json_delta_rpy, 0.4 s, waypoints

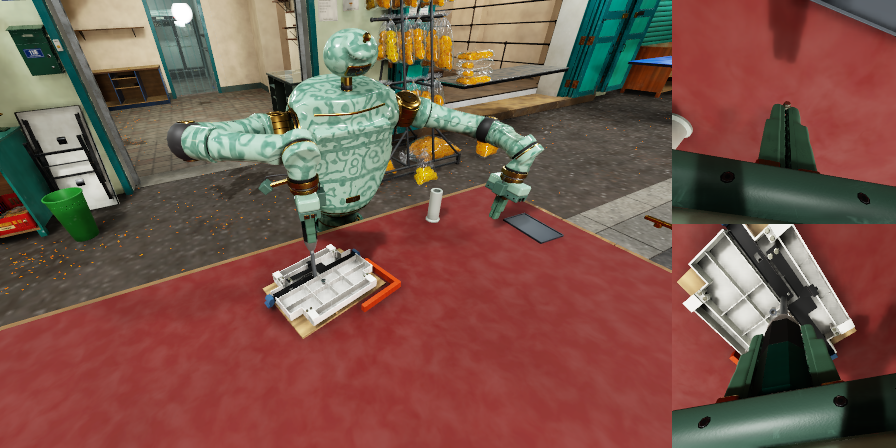R 489 -281 170, 0 1 -100, -98 17 0, 33. L 524 322 64, -4 -18 -98, 100 4 -5, 2. Base. Camera 1079 -452 598, -77 32 -55, 41 91 -5

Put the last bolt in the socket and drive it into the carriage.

{"right": {"position": {"x": 0.5, "y": 0.2, "z": -4.5}, "rotation": {"roll": -0.3, "pitch": -0.1, "yaw": 0.0}, "grip": 0.00}, "left": {"position": {"x": 1.8, "y": -99.9, "z": 7.8}, "rotation": {"roll": -1.7, "pitch": 10.8, "yaw": 32.1}, "grip": 0.00}, "base": {"forward": -0.1, "left": 0.0, "turn_left": 0.0}}
